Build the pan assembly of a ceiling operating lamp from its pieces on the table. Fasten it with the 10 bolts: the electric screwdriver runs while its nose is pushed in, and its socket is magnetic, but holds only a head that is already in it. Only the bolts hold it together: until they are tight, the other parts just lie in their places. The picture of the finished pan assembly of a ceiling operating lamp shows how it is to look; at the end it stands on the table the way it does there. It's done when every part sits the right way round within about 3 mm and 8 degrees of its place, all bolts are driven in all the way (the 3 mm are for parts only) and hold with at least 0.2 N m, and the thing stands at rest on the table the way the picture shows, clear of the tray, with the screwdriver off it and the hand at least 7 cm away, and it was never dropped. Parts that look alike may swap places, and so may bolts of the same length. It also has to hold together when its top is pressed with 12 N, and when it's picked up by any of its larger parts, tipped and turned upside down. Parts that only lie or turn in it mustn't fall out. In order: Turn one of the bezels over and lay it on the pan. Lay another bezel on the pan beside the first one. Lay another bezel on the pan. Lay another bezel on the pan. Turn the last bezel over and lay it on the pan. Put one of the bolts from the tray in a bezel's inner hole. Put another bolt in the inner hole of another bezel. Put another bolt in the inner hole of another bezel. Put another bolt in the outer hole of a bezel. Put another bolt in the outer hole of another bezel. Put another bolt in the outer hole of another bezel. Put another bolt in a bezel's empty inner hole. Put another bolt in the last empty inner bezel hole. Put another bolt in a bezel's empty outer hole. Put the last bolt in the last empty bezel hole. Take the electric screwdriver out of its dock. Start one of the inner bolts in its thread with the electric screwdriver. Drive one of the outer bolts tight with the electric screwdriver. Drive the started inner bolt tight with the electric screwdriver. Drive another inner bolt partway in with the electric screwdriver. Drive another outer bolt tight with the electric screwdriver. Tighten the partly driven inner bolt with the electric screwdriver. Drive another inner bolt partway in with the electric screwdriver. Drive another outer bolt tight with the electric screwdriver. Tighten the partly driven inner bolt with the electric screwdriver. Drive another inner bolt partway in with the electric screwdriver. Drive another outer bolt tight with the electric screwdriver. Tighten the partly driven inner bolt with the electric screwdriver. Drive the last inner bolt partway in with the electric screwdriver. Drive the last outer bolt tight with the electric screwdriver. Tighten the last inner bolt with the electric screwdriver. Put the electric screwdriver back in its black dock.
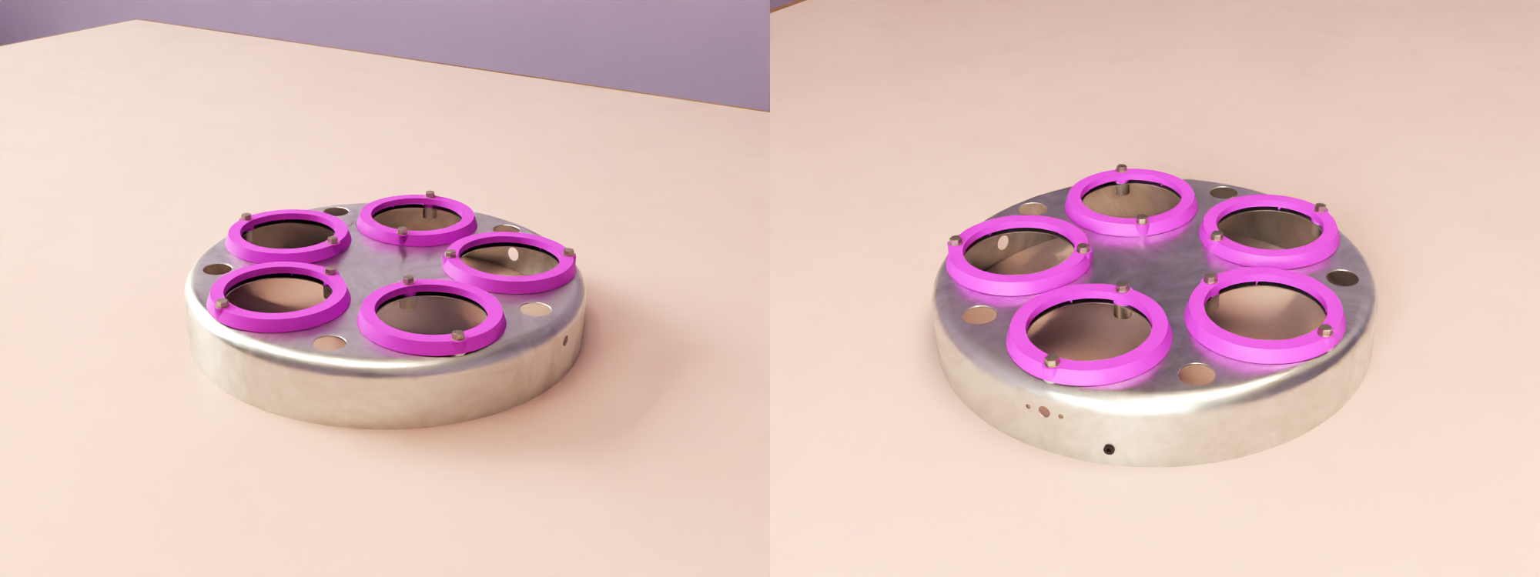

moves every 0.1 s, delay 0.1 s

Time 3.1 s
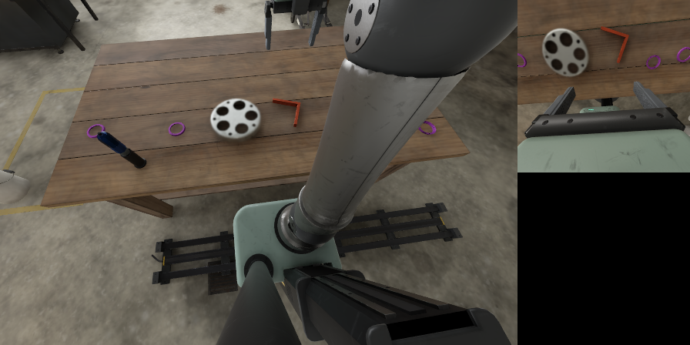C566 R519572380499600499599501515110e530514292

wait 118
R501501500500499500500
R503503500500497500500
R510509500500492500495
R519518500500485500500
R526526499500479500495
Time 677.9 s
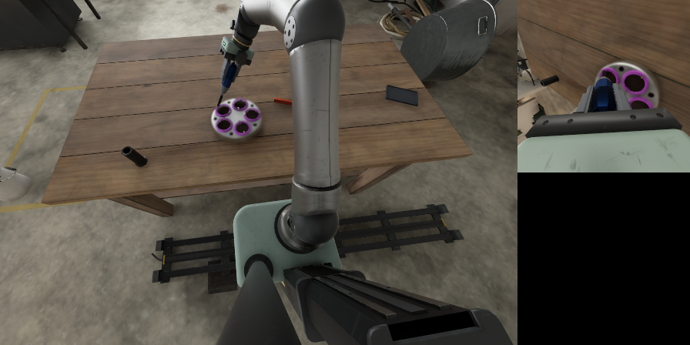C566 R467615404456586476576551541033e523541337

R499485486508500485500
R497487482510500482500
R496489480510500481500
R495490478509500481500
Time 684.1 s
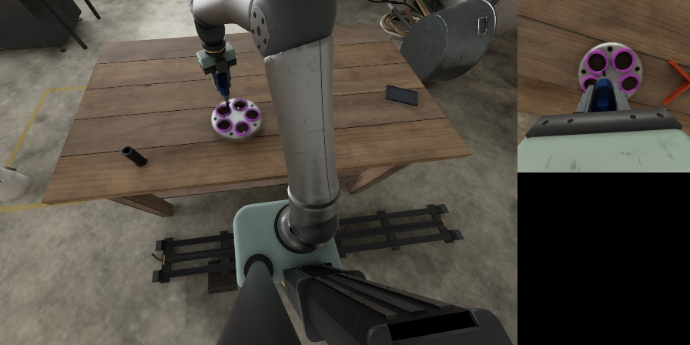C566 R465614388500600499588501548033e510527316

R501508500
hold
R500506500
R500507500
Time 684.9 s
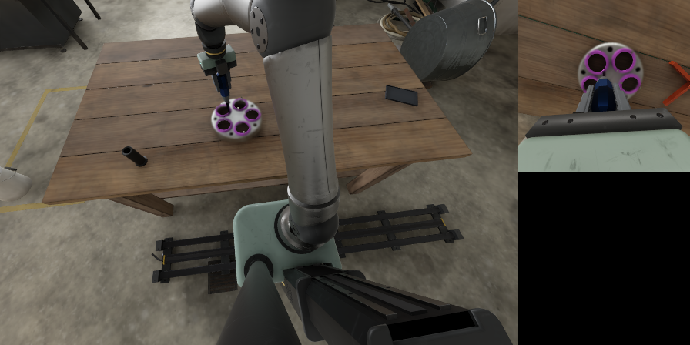C566 R465615389500600499588501548033e510527317

hold
hold
hold
hold
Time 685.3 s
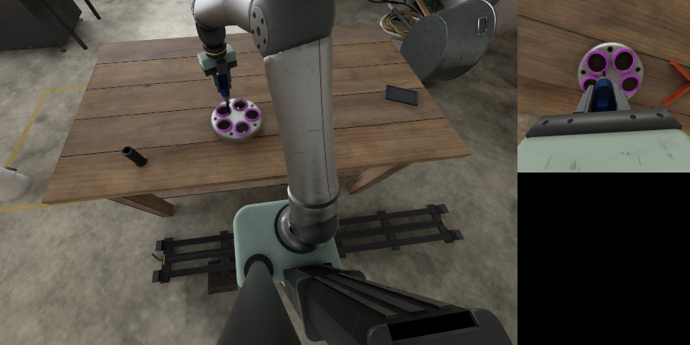C566 R465615389499600499588501548033e510527317

hold
hold
hold
R500509500
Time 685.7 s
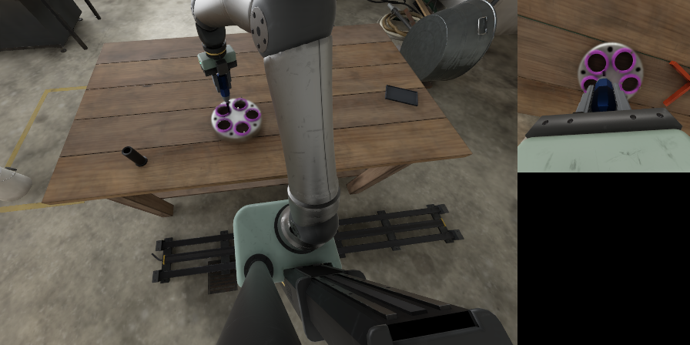C566 R465615389499600499588501548033e510527317

hold
hold
hold
hold
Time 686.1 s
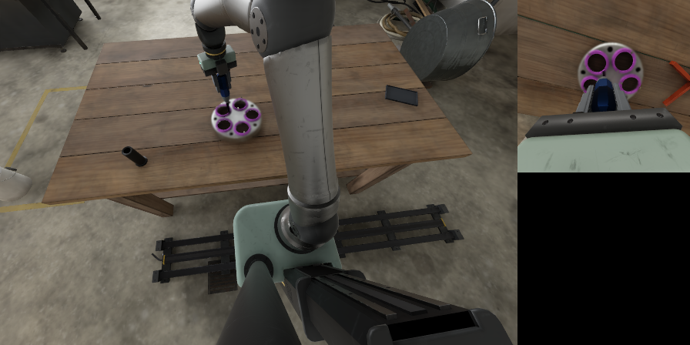C566 R465615389499600499588501548033e510527317

hold
hold
R500509500500500499500
hold
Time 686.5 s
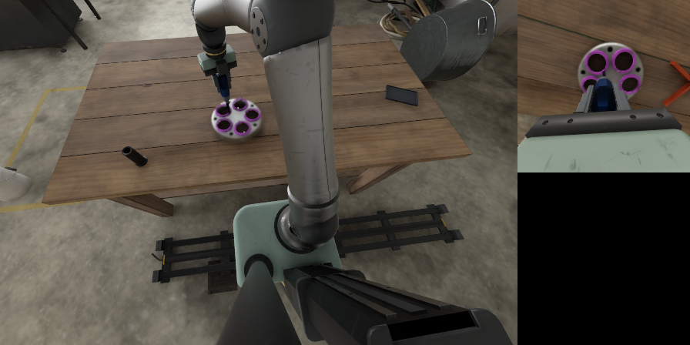C566 R465615389499600499588501548033e510528317

hold
R501509500
hold
hold
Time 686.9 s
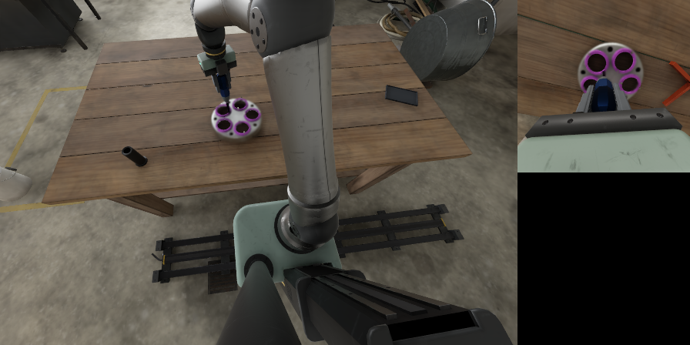C566 R465615389500600499588501548033e510528317

hold
hold
hold
Re503501504
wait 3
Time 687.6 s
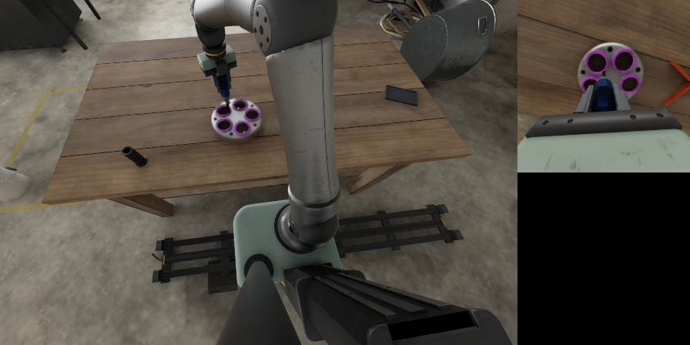C566 R465615389500600499588501548033e511528318

hold
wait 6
R502508500499500501500
R504506502498500503500
R509505504496500507500
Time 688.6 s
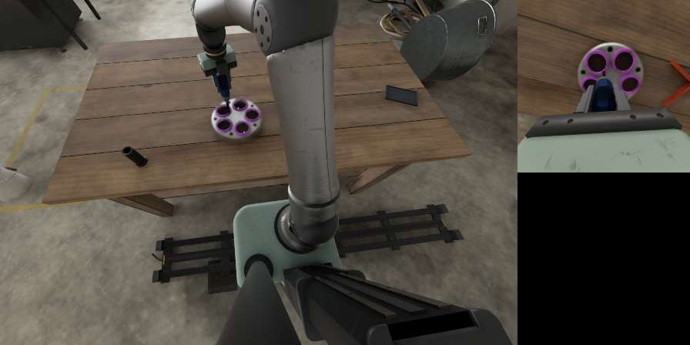C566 R466615389499600498588502548033e511527318

R513503506494500510500
R515504507493500512500
R515506507493500512500
R515507507493500512500
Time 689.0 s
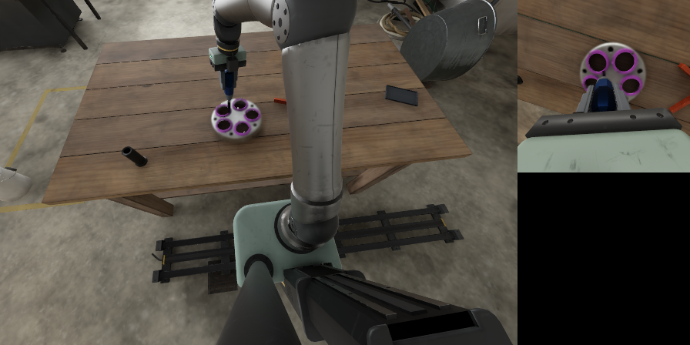C566 R470615391483598490586520547033e518528321

R515508507493500512500
R515509507493500512500
R515509506494500511500
R512508505495500508500
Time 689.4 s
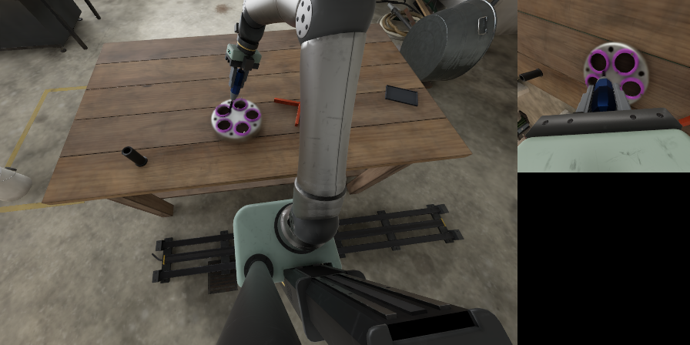C566 R478616395459589478578546543033e529533329

R509505504497499504500
R506500503499499501500
R505493502500500499500
R501487502502500495500
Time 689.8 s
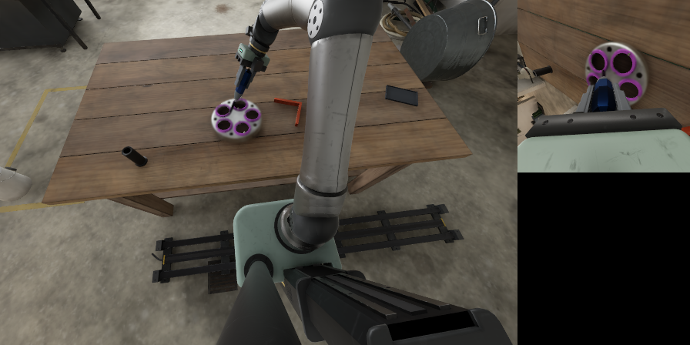C566 R481617396453585475574553541033e532535332

R498485500506500489500
R493486497508500484500
R490487496510500482500
R489490496510500481500
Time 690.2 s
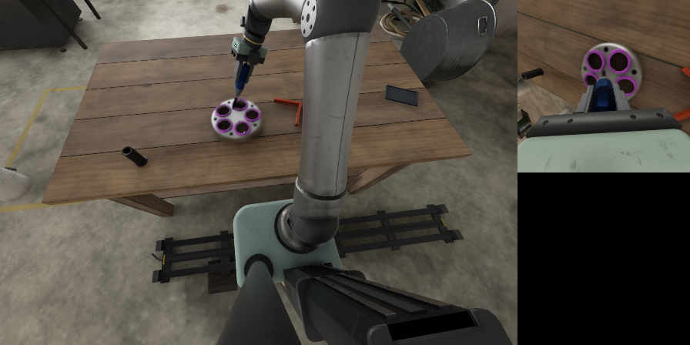C566 R480612396467593482581538544033e527531326

R488492495510500481500
R490494496508500484500
R494497498506500488500
R497500499504500493500
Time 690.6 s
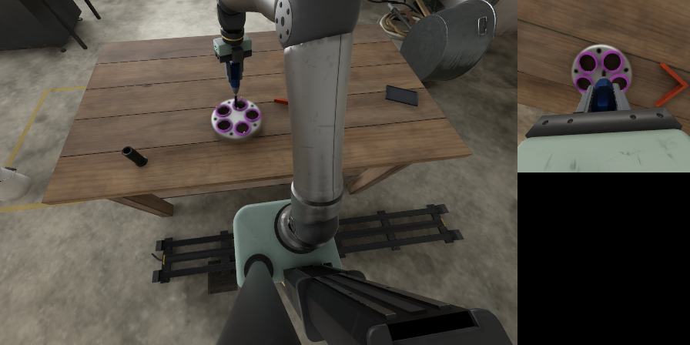C566 R476609394494600496587508548033e517527319

R498501500
hold
hold
hold
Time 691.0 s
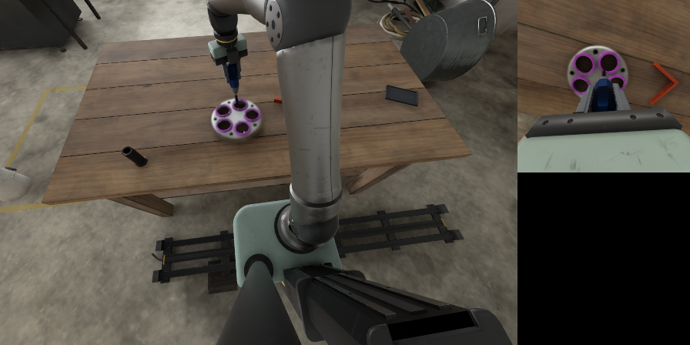C566 R475610394500600499588500548033e515527318

hold
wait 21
R501500499
R501501497
R501502497
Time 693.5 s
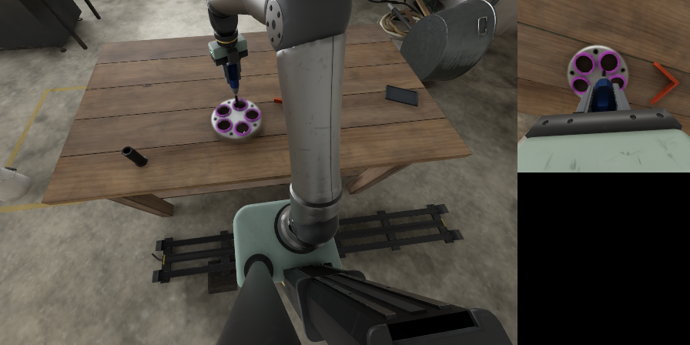C566 R475610394500600499588501548033e515527318

R501504498
R501504499
R501504499
R501504500
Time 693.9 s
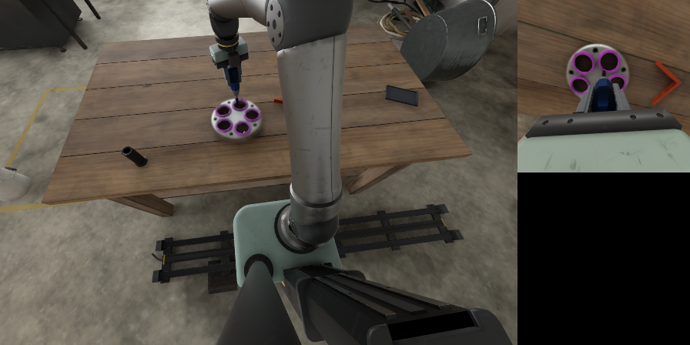C566 R475612393500600499588501548033e515527318

R501504500
hold
R500503500499500499500
R500503500
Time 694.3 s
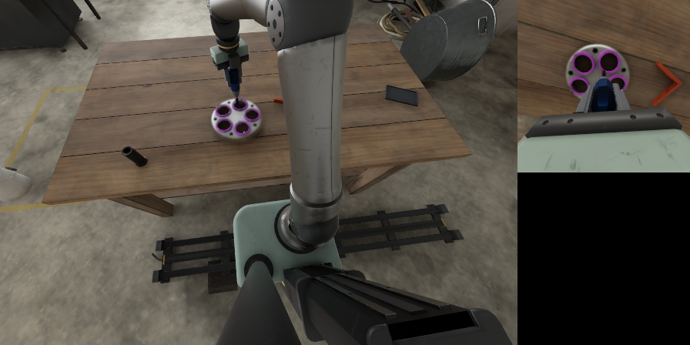C566 R475613393499600499588501548033e515527318

hold
hold
hold
hold
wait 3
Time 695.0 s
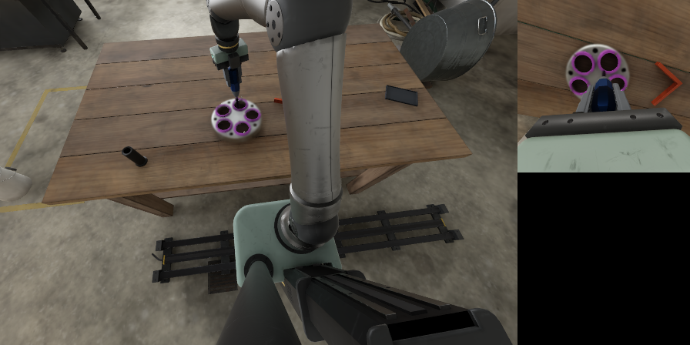C566 R475613394500600499588501548033e515527318

R501502499
R501500498
R500500497
R500500497
hold
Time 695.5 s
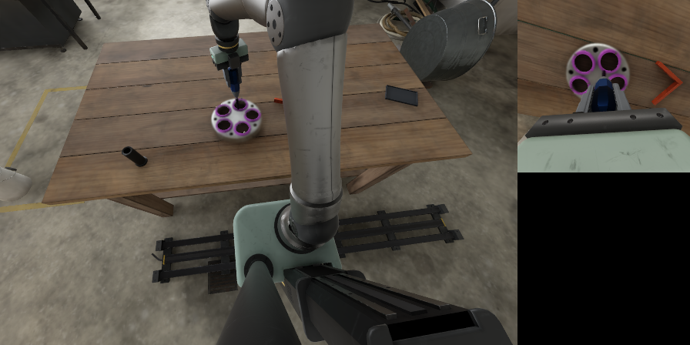C566 R475613393500600499588501548033e515527318

hold
R500500499
hold
hold
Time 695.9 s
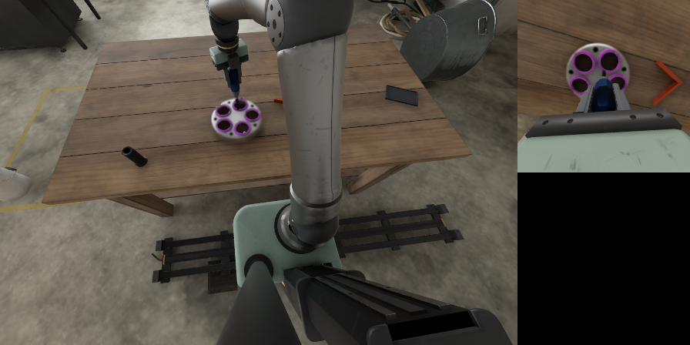C566 R475613393500600499588500548033e515527318

hold
hold
hold
R500501500
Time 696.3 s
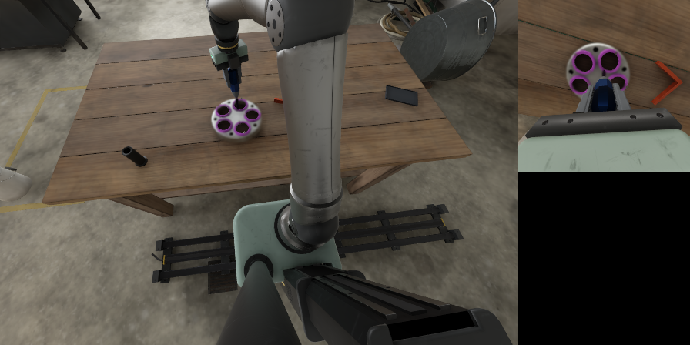C566 R475613393500600499588500548033e515527318

hold
R500503500
R500504500
R500504501
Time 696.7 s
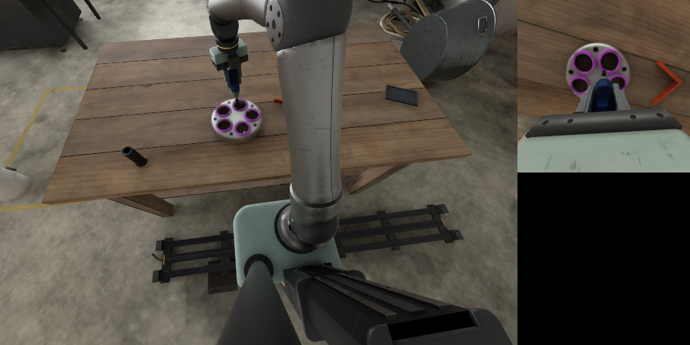C566 R475613393500600499588500548033e515527318

hold
R500503500
R500503499
hold
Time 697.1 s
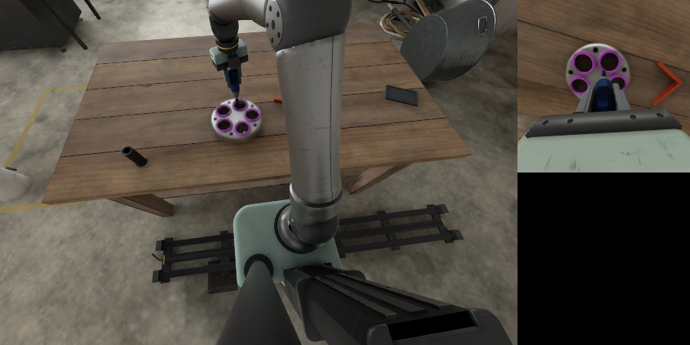C566 R475613393500600499588500548033e515527318

hold
hold
R500503500
hold
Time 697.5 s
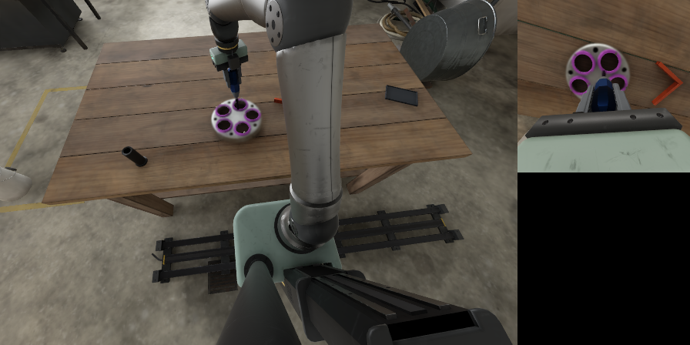C566 R475613393500600499588500548033e515527318

hold
R501503500
hold
hold
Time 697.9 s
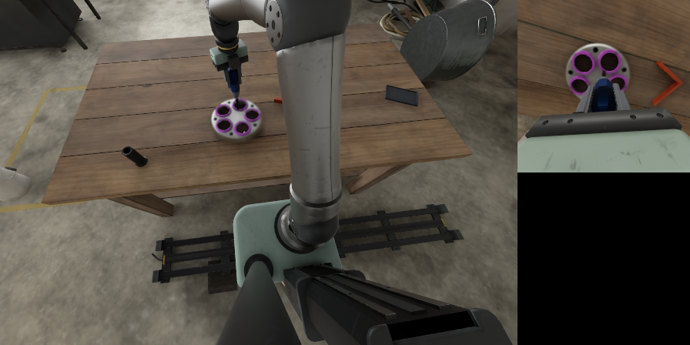C566 R475614393500600499588501548033e515527318

hold
hold
hold
R501503499
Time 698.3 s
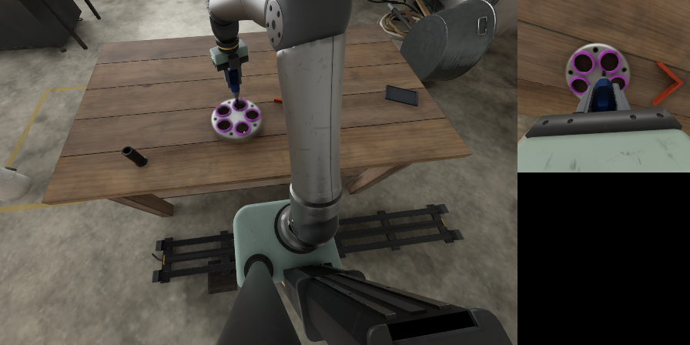C566 R475614393500600499588501548033e515527318

hold
hold
R501503500
hold
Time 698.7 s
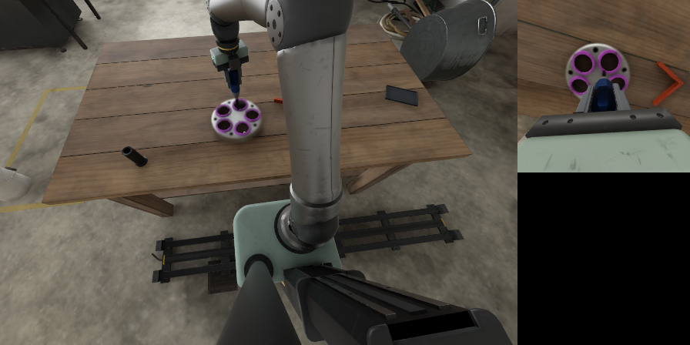C566 R475614393500600499588501548033e515527318

R501502500
R501500499
R501499499
hold
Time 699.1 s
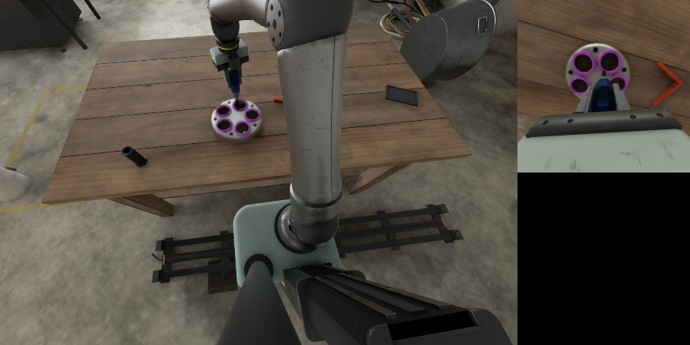C566 R475613393499600499588501548033e515527318

R500500500
hold
hold
hold
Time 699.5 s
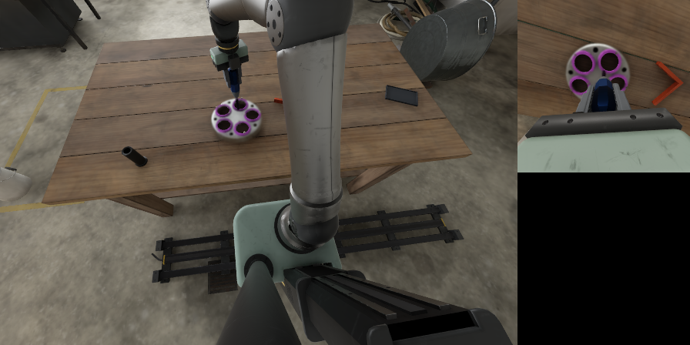C566 R475613393500600499588501548033e515527318

hold
hold
hold
hold
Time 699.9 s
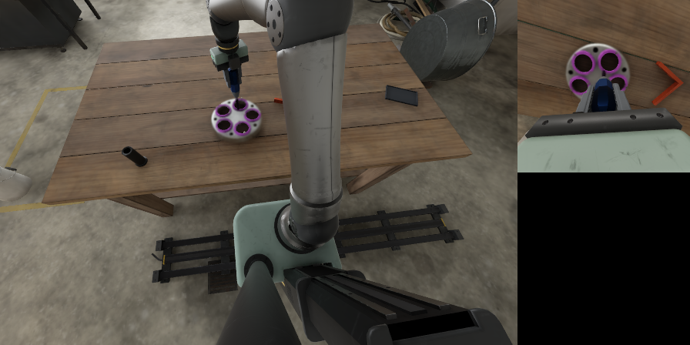C566 R475613393500600499588501548033e515527318

hold
hold
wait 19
R503500500499500501500
R505501502498500503500
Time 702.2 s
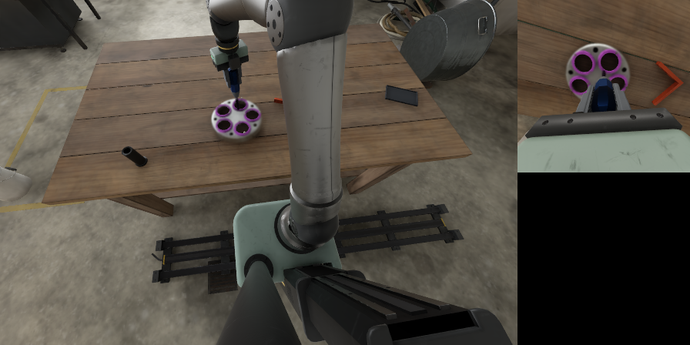C566 R475613393499600499588501548033e516527318

R509503504496500507500
R513505506494500510500
R515506507493500512500
R516507508492500513500
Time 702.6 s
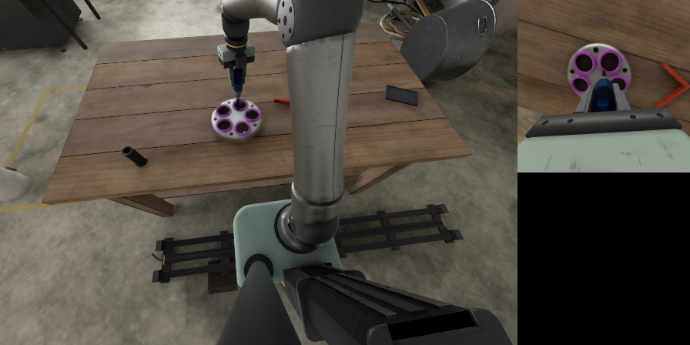C566 R479614395488599494587514548033e520527320

R516508508492500513500
R515509508493500512500
R514509507493500511500
R513508507494499511500
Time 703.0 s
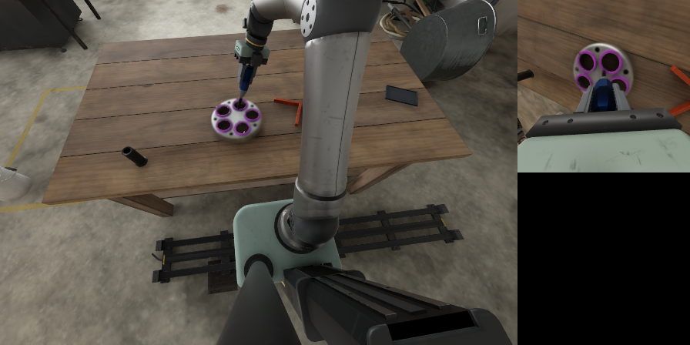C566 R485615398466593482581538544033e529531328

R511507506495499508500
R509504505497500505500
R507500504
R505493504
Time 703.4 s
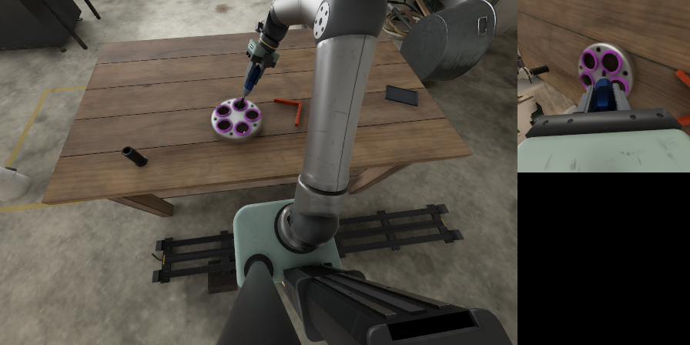C566 R491616401452584475574554541033e536537334

R499488506503500494500
R492486509505500489500
R485487511508500484500
R482488512510500482500
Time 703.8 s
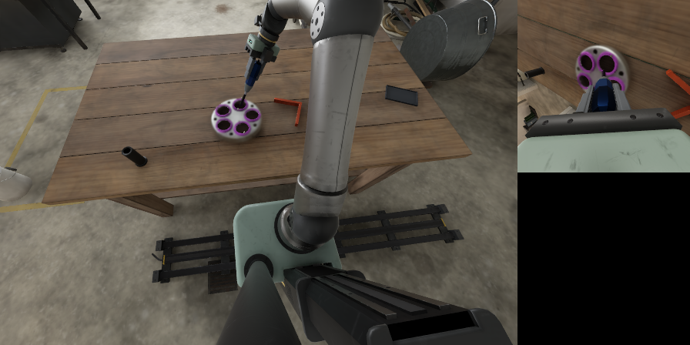C566 R490613403461589478578545543033e532535333

R480490512510500481500
R479493512510500480500
R482496510509500483500
R486498507506500489500
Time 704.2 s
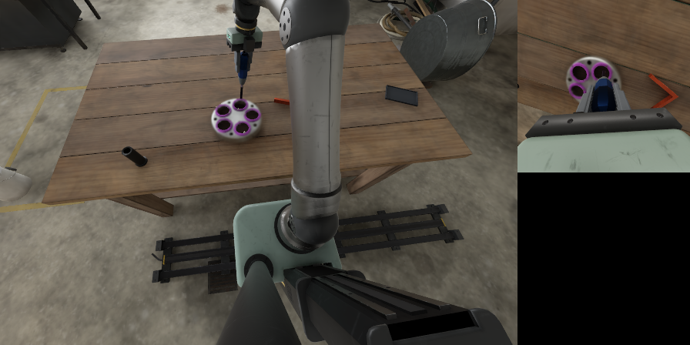C566 R480610409492600494587510548033e516536330

R493500504503500494500
hold
hold
hold
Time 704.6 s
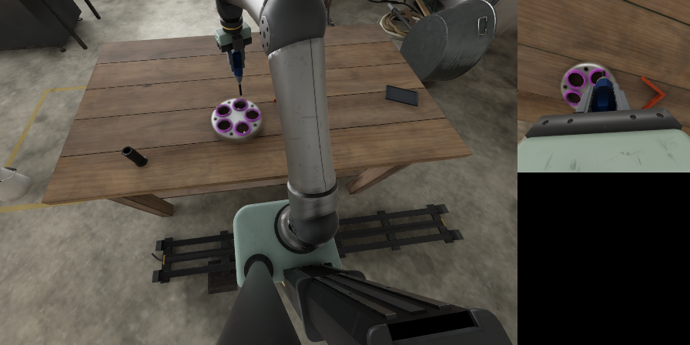C566 R478610411500600499588501548033e513536330

hold
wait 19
R500499499
R501500497
R501500496
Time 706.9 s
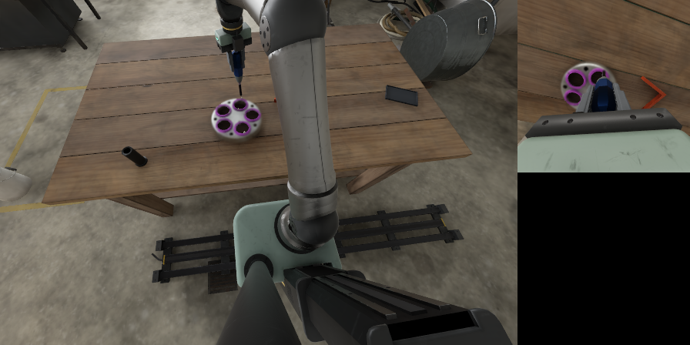C566 R478610410500600498588501548033e513536330

R501501497
R501503498
R501504499
R501503500
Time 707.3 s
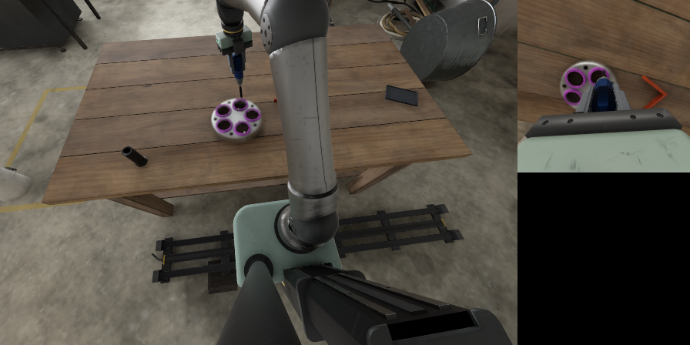C566 R478612409500600498588501548033e514536329

R501502500
R501502499
R500503499
R500503500
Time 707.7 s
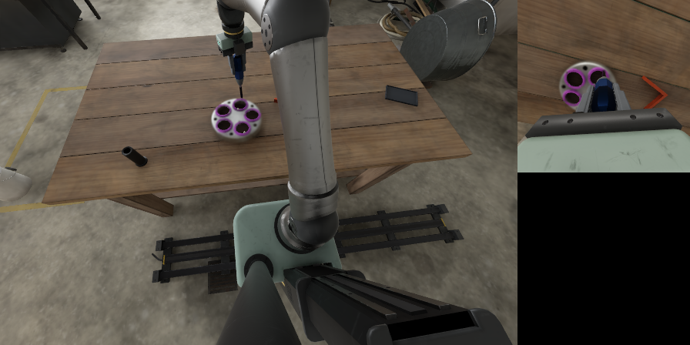C566 R478612409500600499588501548033e514535329

R499503500
R499503500500500500500
hold
hold
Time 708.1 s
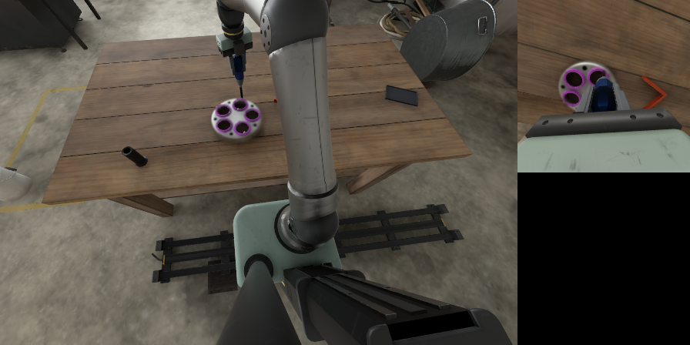C566 R478613409500600499588500548033e513536330

hold
hold
hold
hold
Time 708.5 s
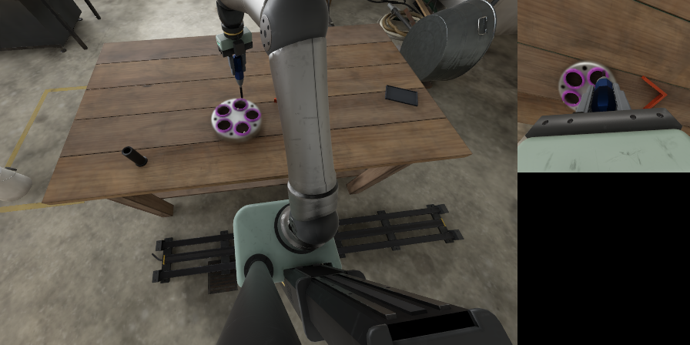C566 R478613409500600499588500548033e513536330

R499500500
R499499499
hold
hold
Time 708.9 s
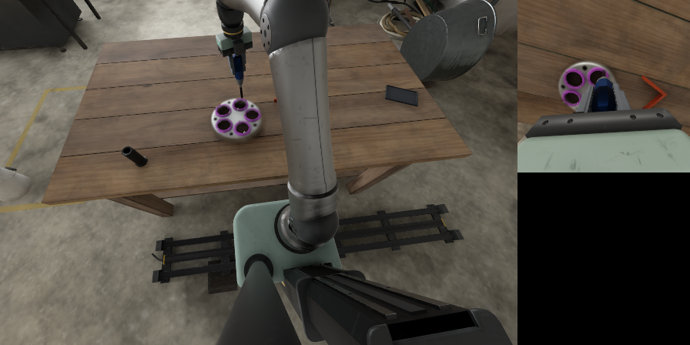C566 R478612409501600499588500548033e513535329

hold
hold
hold
hold
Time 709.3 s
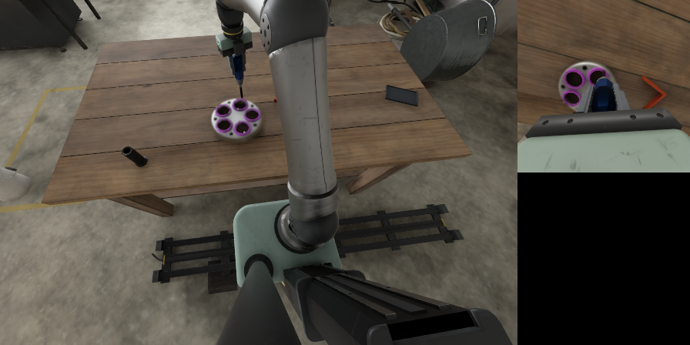C566 R478612409501600499588500548033e513535329

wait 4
R500499500
R501498500
R501499500
R501501500
